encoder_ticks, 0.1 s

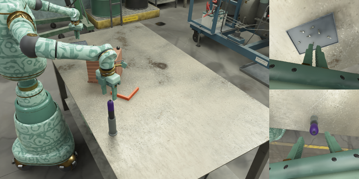R joints 36 98 -44 78 128 -94 -10, 322 -667 1016, 0 0 -100, 34 -94 0, 56. L joints 60 55 -74 70 100 -83 -93, 488 444 820, 0 0 -100, -75 66 0, 9. Torso joints 365. Base. Camera 7 -1523 1711, 37 71 -59, 88 -47 -1
2458,3167,1545,2939,3506,984,1935,56,2727,2679,1205,2845,3182,1103,986,9,365,0,0,2048

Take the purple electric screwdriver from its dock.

2458,3167,1545,2939,3506,984,1935,56,2727,2679,1204,2845,3180,1104,987,9,365,0,0,2048
